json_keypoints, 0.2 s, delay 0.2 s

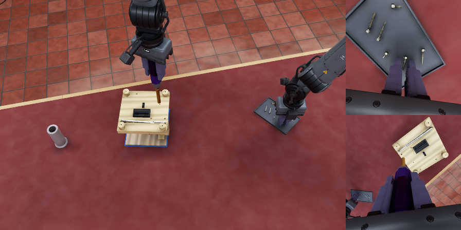R 372 60 372, 0 1 -100, 0 -100 -1, 29. L 119 438 15, 0 0 -100, -42 91 0, 12. Base. Camera 874 406 1078, -47 -28 -84, -46 89 -4
{"right": {"points": [371.8, 59.9, 492.2, 371.9, 85.1, 372.3, 371.7, 35.9, 372.0]}, "left": {"points": [119.2, 438.5, 135.1, 112.8, 452.6, 15.1, 126.1, 423.8, 15.2]}, "base": [0.0, 0.0, 0.000]}

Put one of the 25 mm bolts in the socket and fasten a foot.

{"right": {"points": [372.2, 59.5, 493.3, 372.2, 79.7, 373.4, 372.1, 40.6, 373.2]}, "left": {"points": [119.1, 438.6, 137.0, 113.8, 450.4, 17.0, 125.0, 426.2, 17.0]}}
